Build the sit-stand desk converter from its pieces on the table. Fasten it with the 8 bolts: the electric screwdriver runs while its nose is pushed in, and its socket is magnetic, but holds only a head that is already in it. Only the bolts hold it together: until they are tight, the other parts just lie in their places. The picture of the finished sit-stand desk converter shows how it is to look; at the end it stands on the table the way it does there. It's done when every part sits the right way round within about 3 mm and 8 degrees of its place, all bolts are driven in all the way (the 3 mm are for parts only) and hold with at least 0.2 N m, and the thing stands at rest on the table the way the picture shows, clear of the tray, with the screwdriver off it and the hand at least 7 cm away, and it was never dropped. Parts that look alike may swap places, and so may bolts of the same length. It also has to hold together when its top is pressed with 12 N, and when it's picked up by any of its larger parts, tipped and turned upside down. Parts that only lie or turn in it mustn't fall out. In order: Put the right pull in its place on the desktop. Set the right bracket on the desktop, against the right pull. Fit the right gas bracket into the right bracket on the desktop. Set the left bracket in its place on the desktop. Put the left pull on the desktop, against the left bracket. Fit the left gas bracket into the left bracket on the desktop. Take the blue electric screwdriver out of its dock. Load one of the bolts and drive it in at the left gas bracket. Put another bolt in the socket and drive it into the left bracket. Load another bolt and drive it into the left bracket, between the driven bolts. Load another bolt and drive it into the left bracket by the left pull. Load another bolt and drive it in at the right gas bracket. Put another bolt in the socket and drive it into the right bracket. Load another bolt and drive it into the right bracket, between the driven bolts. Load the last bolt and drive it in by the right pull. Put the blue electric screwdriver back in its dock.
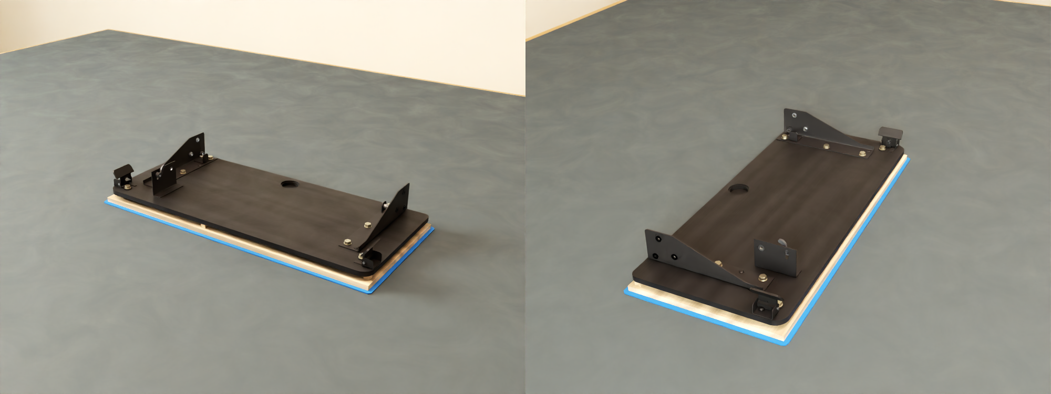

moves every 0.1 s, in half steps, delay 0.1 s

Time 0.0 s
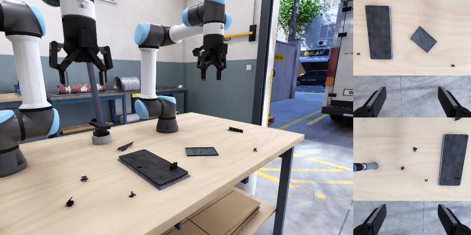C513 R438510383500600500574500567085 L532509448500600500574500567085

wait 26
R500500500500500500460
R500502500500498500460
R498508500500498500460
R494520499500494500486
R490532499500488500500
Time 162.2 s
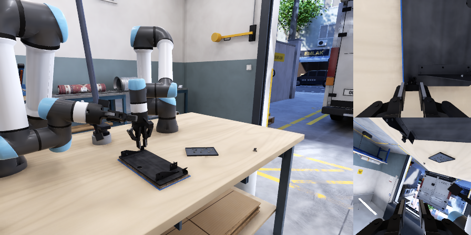C513 R458543434597517518478532592024 L457586477505600496424501435024

L500502500
hold
L500502500
hold
L500504500
hold
hold
hold
L500502500
hold
L500504500
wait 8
L500502500
L500500500500500500514
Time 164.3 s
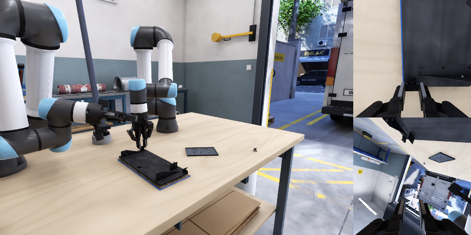C513 R458543434597517518478532592024 L457586477505600496424501435024

L500500500500500500510
hold
hold
hold
hold
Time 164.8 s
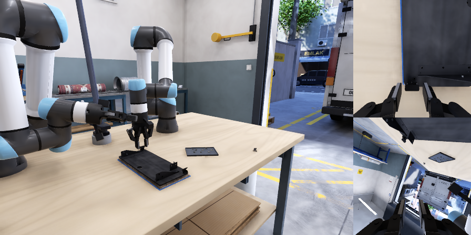C513 R458543434597517518478532592024 L457586477505600496424501435038

hold
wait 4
L500496500
L500490500
L500482502
L500476502
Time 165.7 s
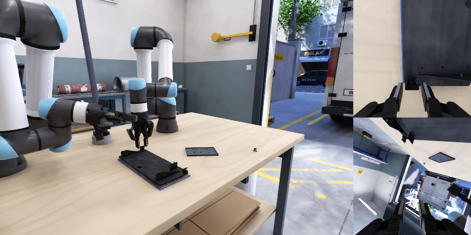C513 R458543434597517518478532592024 L457585477505600496424501435034

L500470500
L500470500
L500476500
L500486500
hold
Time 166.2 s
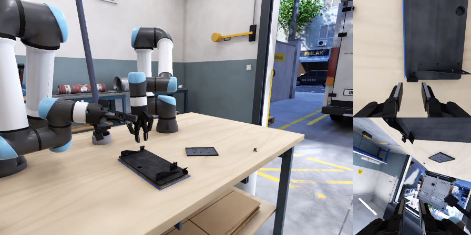C513 R458543434597517518478532592024 L457578477505600496424501435034

hold
hold
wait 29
L502500500500498500476
L506500501502496502500
L518502500502492504500
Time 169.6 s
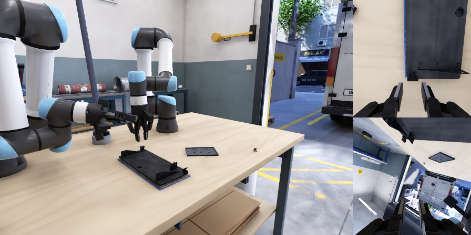C513 R458543434597517518478532592024 L457577477505600496424501435023

L534502500502484504500
L554502502505472507500
L572500506507460511500
L586500508507452513500
L596504507507448513500
